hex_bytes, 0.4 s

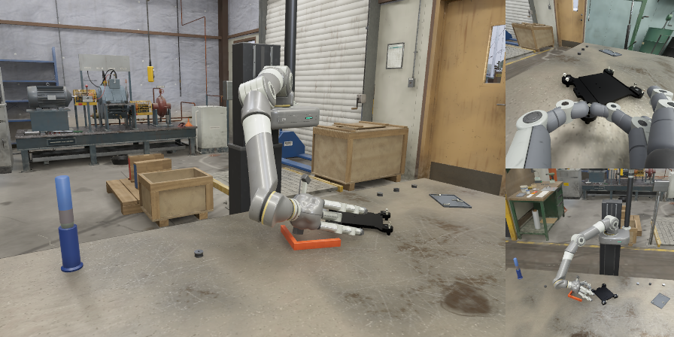R 235 381 1059, 72 29 63, 68 -7 -73, 1, tips 0 -14 158, 30 105 171, 0 10 161, -30 106 171. Base. Camera 426, 0 22 98, 100 0 0

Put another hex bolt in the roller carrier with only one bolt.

7F18017FE800800800FFF800800800800800800800800800800800800800800800
